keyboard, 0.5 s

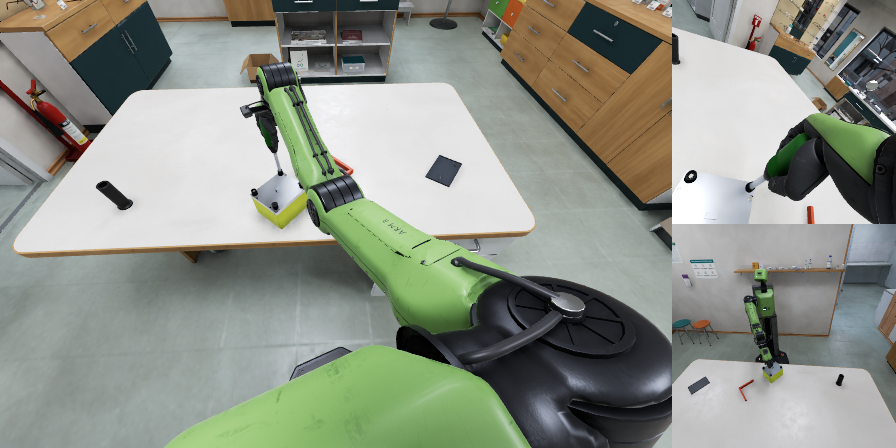R -185 446 598, 2 100 1, -55 0 84, 28, tips 18 23 124, 24 67 125, 5 64 124, -10 43 56. Base. Head -22 56. Camera 1435, 0 83 56, 100 0 0

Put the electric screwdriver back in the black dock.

> r8 x15 thumb -3 0 0 middle 0 1 1
